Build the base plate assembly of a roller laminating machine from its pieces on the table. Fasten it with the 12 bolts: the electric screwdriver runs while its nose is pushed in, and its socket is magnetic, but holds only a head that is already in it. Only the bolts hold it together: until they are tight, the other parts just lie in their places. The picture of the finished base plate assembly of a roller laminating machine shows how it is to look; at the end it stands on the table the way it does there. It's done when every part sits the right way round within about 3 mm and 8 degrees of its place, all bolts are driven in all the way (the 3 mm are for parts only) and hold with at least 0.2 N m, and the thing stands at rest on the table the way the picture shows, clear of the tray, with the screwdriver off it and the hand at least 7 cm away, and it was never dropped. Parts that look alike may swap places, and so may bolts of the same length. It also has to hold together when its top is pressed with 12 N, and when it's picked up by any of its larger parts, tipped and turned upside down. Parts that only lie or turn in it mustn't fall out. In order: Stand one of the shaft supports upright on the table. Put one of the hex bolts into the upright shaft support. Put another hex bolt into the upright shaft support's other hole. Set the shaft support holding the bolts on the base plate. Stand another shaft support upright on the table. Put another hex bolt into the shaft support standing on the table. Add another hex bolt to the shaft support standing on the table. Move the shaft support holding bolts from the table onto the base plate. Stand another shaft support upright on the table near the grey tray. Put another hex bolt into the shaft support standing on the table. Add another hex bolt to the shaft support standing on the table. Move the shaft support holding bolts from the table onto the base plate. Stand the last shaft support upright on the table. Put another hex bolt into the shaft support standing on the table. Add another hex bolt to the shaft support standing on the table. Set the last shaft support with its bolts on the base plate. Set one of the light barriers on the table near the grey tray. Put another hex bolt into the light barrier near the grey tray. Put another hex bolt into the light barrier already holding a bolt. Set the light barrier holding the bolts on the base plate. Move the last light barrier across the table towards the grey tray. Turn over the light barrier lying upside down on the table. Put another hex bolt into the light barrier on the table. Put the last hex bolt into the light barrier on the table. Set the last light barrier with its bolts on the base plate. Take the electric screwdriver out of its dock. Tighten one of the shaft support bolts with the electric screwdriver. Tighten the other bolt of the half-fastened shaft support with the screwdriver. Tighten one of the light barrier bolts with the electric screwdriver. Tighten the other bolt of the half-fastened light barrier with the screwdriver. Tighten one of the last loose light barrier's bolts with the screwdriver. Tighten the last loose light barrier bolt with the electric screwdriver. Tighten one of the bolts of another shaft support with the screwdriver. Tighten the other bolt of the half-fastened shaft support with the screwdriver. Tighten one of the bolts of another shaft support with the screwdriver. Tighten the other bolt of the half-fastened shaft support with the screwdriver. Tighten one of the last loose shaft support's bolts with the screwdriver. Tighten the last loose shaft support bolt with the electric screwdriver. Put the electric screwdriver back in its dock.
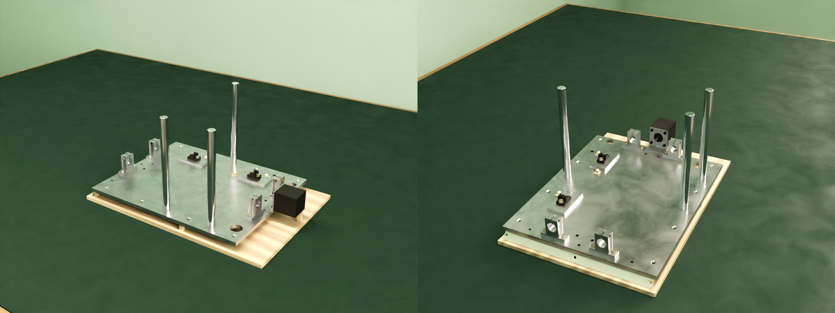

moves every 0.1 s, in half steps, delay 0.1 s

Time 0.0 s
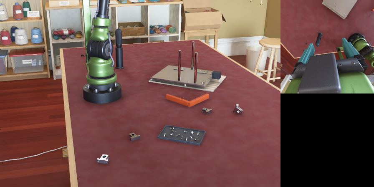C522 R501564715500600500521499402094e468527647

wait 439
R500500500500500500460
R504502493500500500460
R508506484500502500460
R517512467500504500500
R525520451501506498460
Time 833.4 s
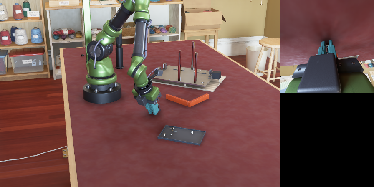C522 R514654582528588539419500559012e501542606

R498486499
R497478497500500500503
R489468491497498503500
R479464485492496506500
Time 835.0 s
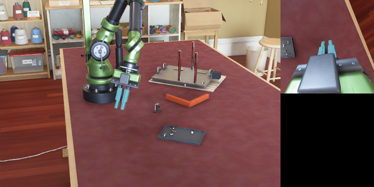C522 R480634541472585455404475511011e499536627

R494482410456462531500
R508482411458460533500
R522482412460458530500
R534484417463454529500
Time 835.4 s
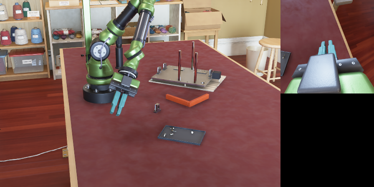C522 R481630523474561425411455495011e515549625

R549486424466452529500
R564486428467450527500
R577490437471448526500
R587494447475446524500
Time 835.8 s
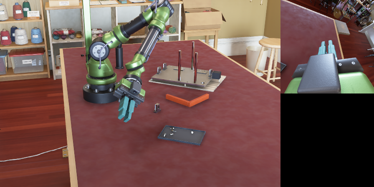C522 R492628509492540409424438480011e527566620

R594498458479444522500
R602500467481444520500
R608504482486442520500
R609508496492442516500
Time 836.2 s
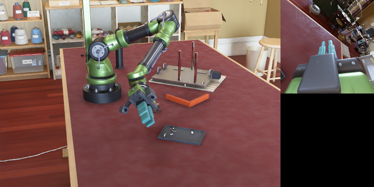C522 R513627501525528407447423463011e530575614

R606512512497442516500e495502475
R606514525503440515500
R597518536510440516500e489486476
R587518545515440517500
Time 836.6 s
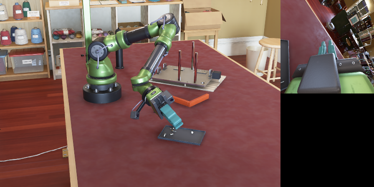C522 R535630504558532425477419446011e528573609

R571520555519444518500
R555520563525446520500
R535522567529450524500e487484484
R516524569533454529500
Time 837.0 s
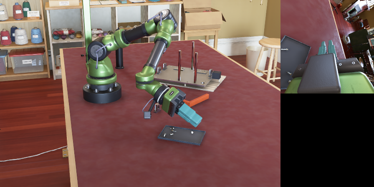C522 R550635518577554465518430431011e525569605

R493526566533460535500
R473526558534464541500
R455530549533470545500
R443530539533474548500
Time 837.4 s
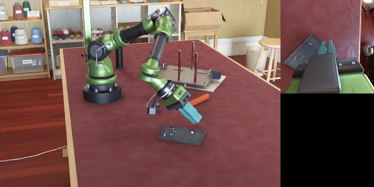C522 R545640531562579501553459426011e523567602

R435532529529478547500e497522472
R433532522526482544500
R445528514519488536500
R460522508514492527500
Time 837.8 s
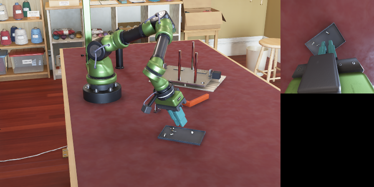C522 R532646536533592523571493429011e522572596

R476516504507496516500
R490510502
hold
R500500500
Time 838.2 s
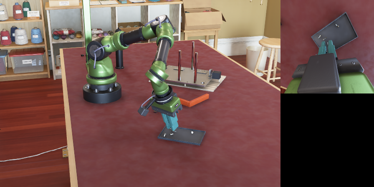C522 R528649537525593527572500431011e523574595

hold
hold
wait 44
R500500500507500495500
R500502500513500490500
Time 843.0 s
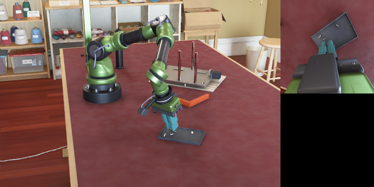C522 R528649537527592528572500431011e522573594

R500504500521500481500
R500506500530500473500
R498506499535500469500
R500506497535500469500
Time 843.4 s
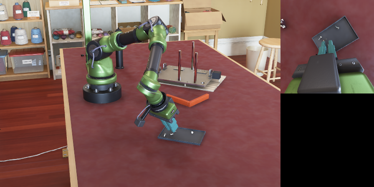C522 R528650537544576548572502431011e512574581

R500506497530500473500e453528441
R498508496522502479500
R498510499513502487500e485526477
R499510502
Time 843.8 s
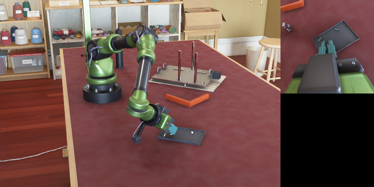C522 R528652536554562558572502431011e505579571

R499508502e509514502
R500508500500500500500
hold
R500502500500500500497
